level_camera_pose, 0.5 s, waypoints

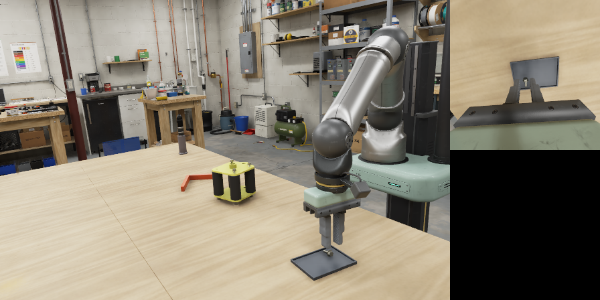R 203 380 655, 0 100 0, -92 0 -39, 20. Base. Camera 426, -2 24 97, 100 7 0
R551595414500600500408500461020 B500500500

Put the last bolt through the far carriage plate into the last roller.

R551602413500600499408499462020
